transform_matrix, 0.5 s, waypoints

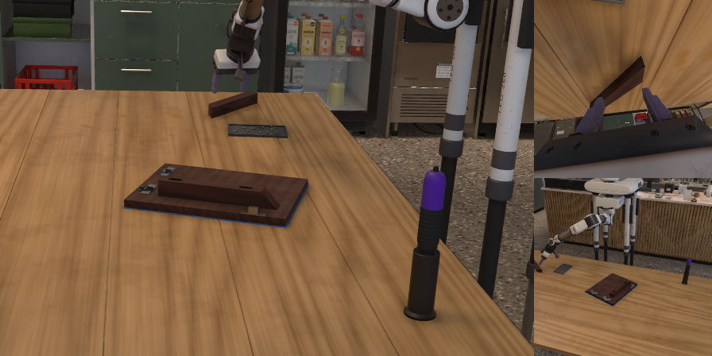R 647 -422 80, 12 -55 -82, 98 22 0, 66. Base. Camera 886 1872 591, -14 -94 -31, -99 14 5
matrix: -0.180 0.976 0.123 0.647 0.804 0.218 -0.553 -0.422 -0.567 0.000 -0.824 0.080; gripper: 0.066
base: 0.000 0.000 0.000

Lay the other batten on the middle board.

matrix: 0.319 0.927 -0.196 0.639 0.789 -0.375 -0.487 -0.474 -0.525 0.001 -0.851 0.074
